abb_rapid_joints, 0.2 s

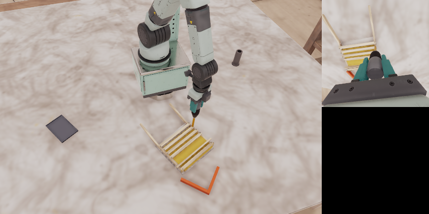R joints -17 24 0 134 -2 23 -7, 324 67 191, -1 -1 -100, -44 90 -1, 36. Camera 901 -280 1010, -59 19 -78, 30 95 0
MoveAbsJ [-17.2,23.9,-0.1,133.5,-1.7,23.2,-7.3], vmax, fine, tool0;
g_MoveTo 35.8;

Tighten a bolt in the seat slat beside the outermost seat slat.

MoveAbsJ [-15.9,23.9,0.9,133.6,-0.8,23.1,-8.6], vmax, fine, tool0;
g_MoveTo 0.2;
